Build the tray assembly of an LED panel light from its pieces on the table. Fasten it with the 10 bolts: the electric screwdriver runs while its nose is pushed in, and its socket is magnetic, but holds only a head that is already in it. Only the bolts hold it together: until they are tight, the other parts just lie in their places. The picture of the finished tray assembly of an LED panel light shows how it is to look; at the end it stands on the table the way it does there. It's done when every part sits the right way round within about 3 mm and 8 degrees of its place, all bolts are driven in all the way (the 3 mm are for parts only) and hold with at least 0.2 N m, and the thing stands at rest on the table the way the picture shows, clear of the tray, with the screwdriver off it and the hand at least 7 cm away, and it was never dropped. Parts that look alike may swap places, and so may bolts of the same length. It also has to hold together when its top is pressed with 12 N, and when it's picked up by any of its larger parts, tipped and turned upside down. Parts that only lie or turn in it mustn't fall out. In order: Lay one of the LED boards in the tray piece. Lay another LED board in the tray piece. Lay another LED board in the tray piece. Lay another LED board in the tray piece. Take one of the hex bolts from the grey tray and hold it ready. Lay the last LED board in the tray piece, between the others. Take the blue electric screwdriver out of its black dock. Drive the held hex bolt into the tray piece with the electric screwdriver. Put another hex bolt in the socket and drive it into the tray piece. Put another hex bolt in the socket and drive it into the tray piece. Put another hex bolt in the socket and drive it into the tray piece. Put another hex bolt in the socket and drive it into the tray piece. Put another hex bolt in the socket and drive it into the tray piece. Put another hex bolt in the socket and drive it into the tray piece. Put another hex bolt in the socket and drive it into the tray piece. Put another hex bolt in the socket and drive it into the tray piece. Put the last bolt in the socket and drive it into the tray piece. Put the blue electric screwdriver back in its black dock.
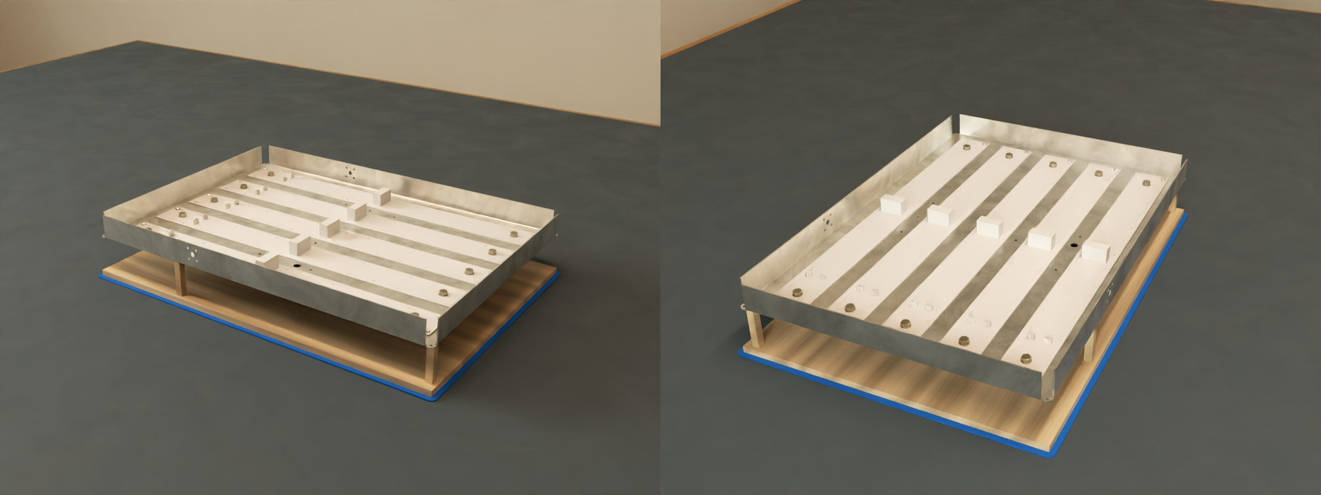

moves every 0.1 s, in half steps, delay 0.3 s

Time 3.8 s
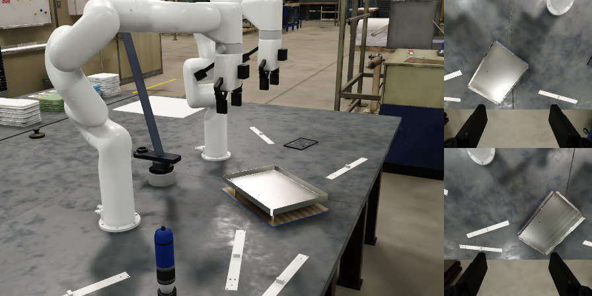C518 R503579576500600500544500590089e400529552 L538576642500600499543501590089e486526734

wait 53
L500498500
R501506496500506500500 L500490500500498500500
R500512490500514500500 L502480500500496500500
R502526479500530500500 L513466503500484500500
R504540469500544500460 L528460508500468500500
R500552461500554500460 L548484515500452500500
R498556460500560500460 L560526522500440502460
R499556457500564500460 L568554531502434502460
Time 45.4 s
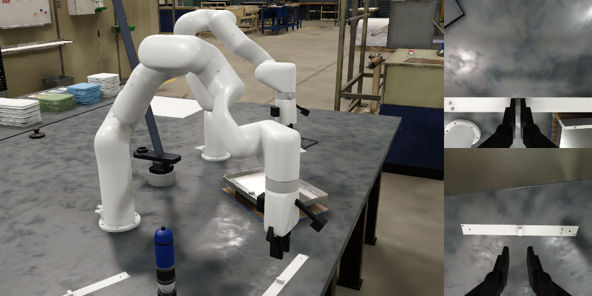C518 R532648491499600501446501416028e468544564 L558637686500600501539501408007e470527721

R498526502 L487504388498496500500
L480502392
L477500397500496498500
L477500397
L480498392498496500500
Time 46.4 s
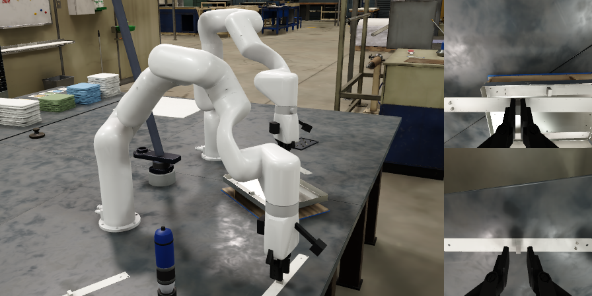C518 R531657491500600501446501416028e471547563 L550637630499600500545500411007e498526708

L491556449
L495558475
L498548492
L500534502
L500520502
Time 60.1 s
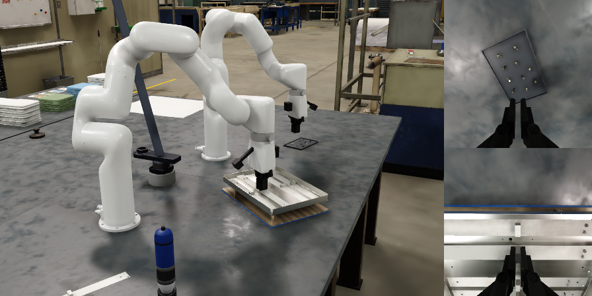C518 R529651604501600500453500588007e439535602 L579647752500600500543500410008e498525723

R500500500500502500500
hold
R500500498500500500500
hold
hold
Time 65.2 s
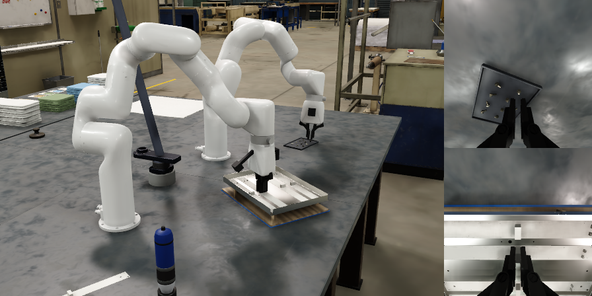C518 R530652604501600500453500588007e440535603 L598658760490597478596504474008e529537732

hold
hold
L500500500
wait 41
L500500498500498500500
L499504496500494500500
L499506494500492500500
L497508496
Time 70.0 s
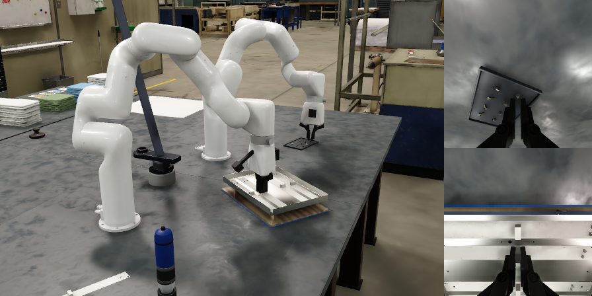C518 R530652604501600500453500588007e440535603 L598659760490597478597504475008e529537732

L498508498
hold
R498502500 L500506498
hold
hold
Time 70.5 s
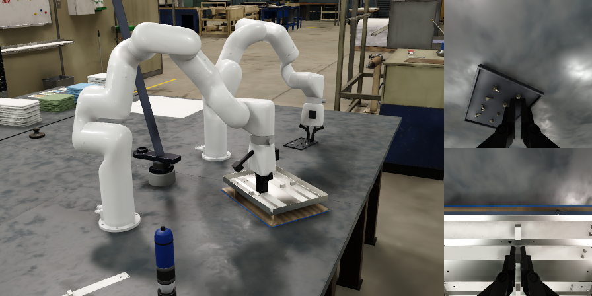C518 R530652604501600500453500588007e440535603 L597661759491597477597504478008e529537732

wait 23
L500502500500500500492
hold
hold
hold
hold
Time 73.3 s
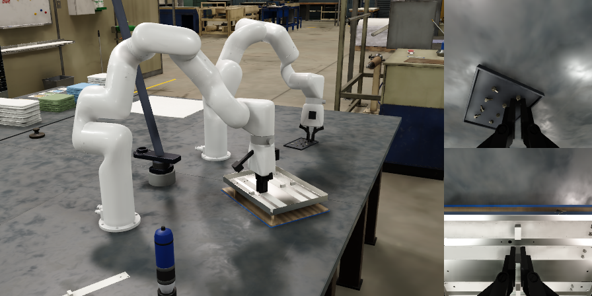C518 R530652604501600500453500588007e440535603 L598661759491597477597504478006e529537732

hold
hold
hold
hold
hold
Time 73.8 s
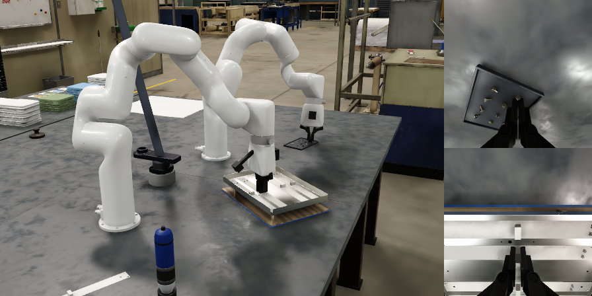C518 R530652604501600500453500588007e440535603 L598661759491597477597504478002e529537732

hold
hold
hold
hold
hold
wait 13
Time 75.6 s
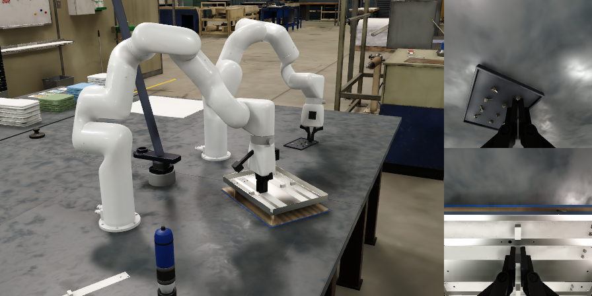C518 R530652604501600500453500588007e440535603 L598661759491597477597504478002e529537732

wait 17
L500500500
L500498500500500500514
L500498500500500500503
hold
L502498500
L502494500
L502490500
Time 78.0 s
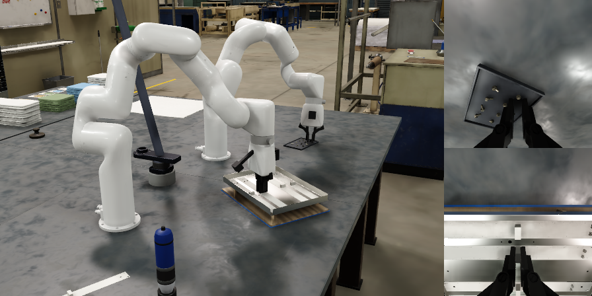C518 R530652604501600500453500588007e440535603 L597661759491597477597504478007e529537731

L500486502
L500490502
hold
hold
hold
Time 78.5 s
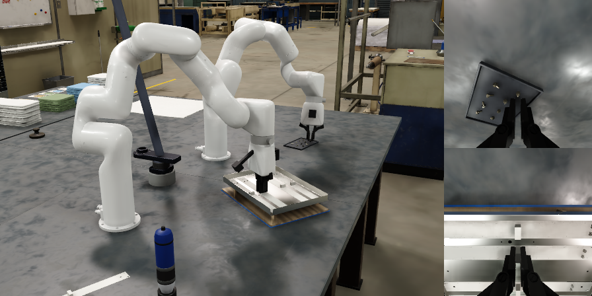C518 R530652604501600500453500588007e440535603 L598659759491597477597504478008e528536731

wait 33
L500502500
L498506502
L497508505500502500500
L498508502
L500508500
hold
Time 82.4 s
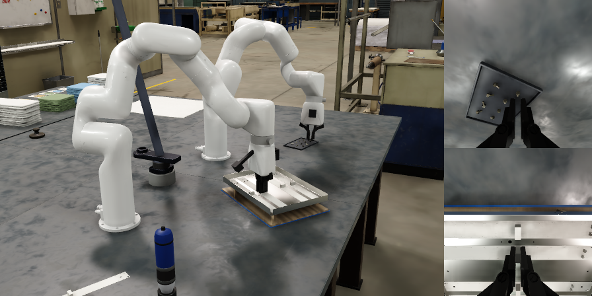C518 R530652604501600500453500588007e440535603 L597660759491597477597504478008e529537731

L498504500
hold
hold
hold
hold
hold
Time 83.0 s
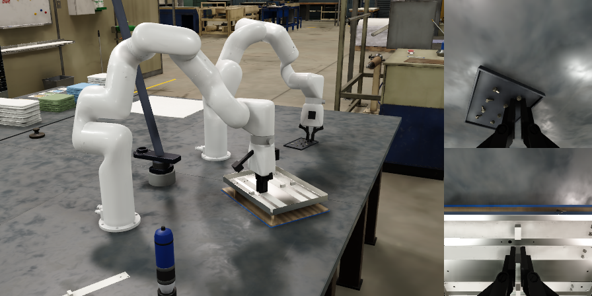C518 R530652604501600500453500588007e440535603 L597661760491597477597504477008e529537732

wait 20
L500500500500500500492
hold
hold
hold
hold
hold
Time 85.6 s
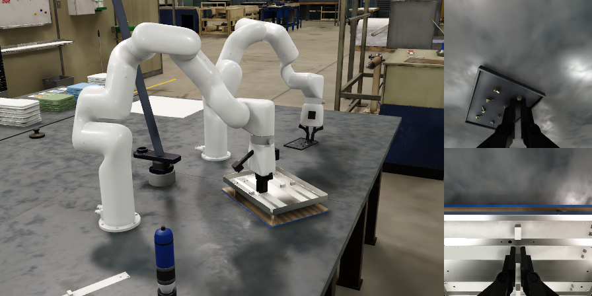C518 R530652604501600500453500588007e440535603 L597661760491597477597504477006e529537732

hold
hold
hold
hold
hold
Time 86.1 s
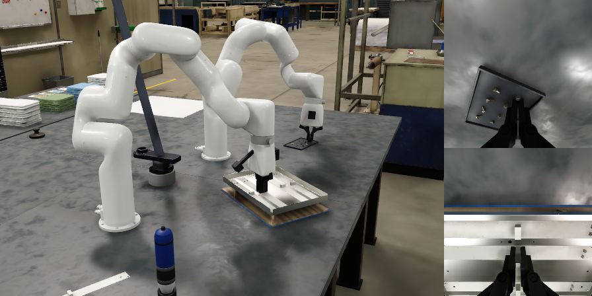C518 R530652604501600500453500588007e440535603 L597661760491597477597504477002e529537732

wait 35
R498502500500500500517
hold
hold
hold
hold
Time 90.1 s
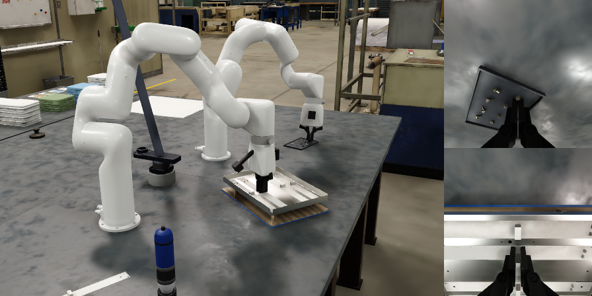C518 R529653604501600500453500588010e440535603 L597661760491597477597504477002e529537732

hold
R500498500 L500498500
R500490500 L500488500502504500500
R502476498500502500500 L502476498502510500500
R501452494500504500500 L502462491505526497500
R498436482500508500500 L499460484507542496500
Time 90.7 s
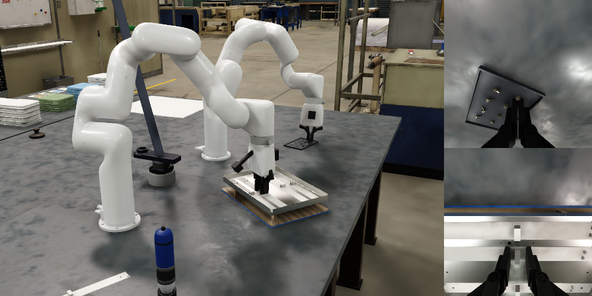C518 R529652604501600500453500588024e439535603 L597661760491597478597504477002e529537731

R494436452500512500500e470472451 L499470474507556496500
R488454421500516502504 L496486468505562497500
R486474403500520502500 L495494464505566497500
R485490399500522502500 L499490467507566494500
R484500401498520500500e494494483 L499492465505564495500
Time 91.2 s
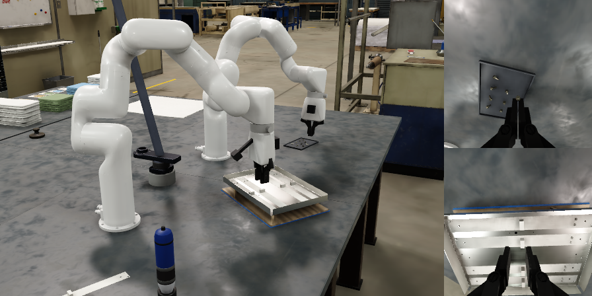C518 R528640597501600500459501591024e433529592 L597653756487598486584503446002e523533728

R487498395498520500500e496500499 L498490470503564493500
R485498399500520500500 L499490467502564491500
R485498395500520500500 L499492465502564491500
R483498395500520500500 L497492464501566494500
R481498400498520500500 L498490470501564494500
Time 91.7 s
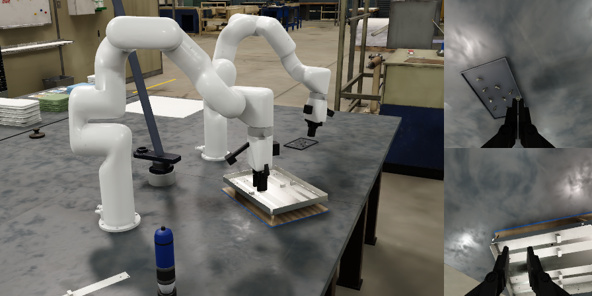C518 R525637571501600500476500597028e432527586 L596650747488599498540503408002e518530725

R475502399498522500500e508498478 L497492466498564492500
R467504399500522500500 L497494464496564493500
R457504399500524500500 L497492466496564493500
R452502408500524500500 L495494464496564493500
R441502412500524500500e498500500 L498492460494566489500
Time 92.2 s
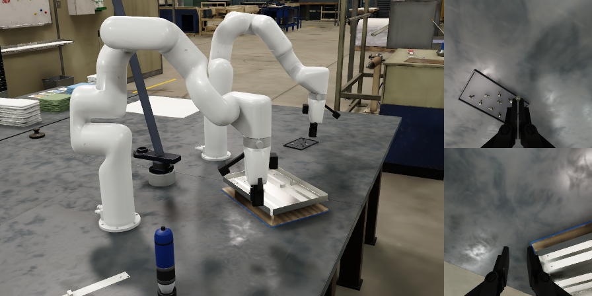C518 R520637544501600500495500600028e433527580 L595648738496600503482502402002e512528722

R435502422500524500500 L499492457492564489500
R427502425498524500500 L497490458490562492500
R423500424498524500500e500502510 L497486454488564492500
R414500430500524500500 L496488452486564491500
R411502443500524500500 L500486449482562491500
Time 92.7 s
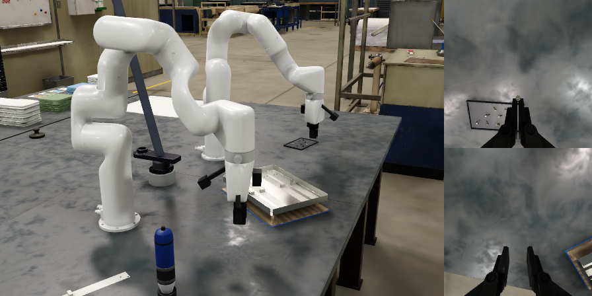C518 R506638521501600500517500599028e433527581 L595647729505600498431502428002e506526721

R408500451500522502500e500504520 L499488447480562494500
R405498454500522502500 L499486445476560495500
R404496459500522500500 L496486440473560497500
R405496464498522500500e501504516 L493486438469558500500
R403500465498522502500 L491484428466558503500
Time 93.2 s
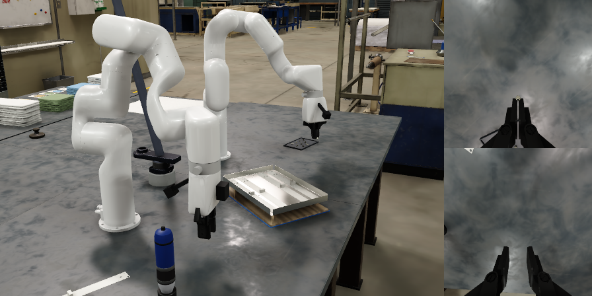C518 R483638505501600500537500593028e434527585 L594643716506598480403501476002e504526720

R401502463500522502500 L490484422462556506500
R403502465500520500500 L489484418461552510500
R401502467500522500500e499496484 L491480414459548517500
R404502471500520500500 L490476410455544521500
R402500471500522502500 L487474409453540528500
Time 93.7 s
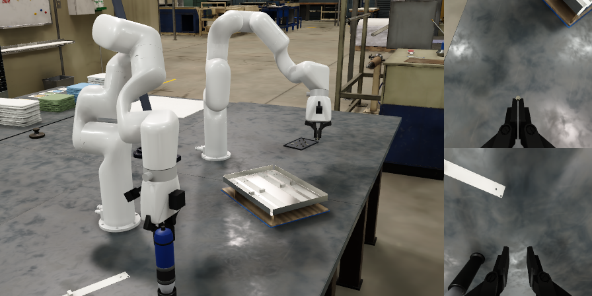C518 R458638495500600500555500584028e435528586 L592639697488588454404501527002e512528720

R403496473500522502500 L489474415455534530500
R403496473500520500500e490494471 L491474426461528528500
R394498471500522500500 L493482444472520522500
R398508470498520502500 L497490468483512516500
R408528470498518502500 L501496485
